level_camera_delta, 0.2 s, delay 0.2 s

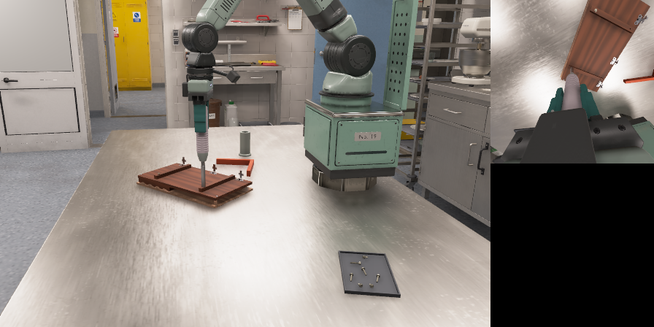R -113 236 1115, 0 100 0, 8 0 100, 32. Camera 443, 0 29 96, 100 0 0

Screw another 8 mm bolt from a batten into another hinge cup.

R500487500500500500468
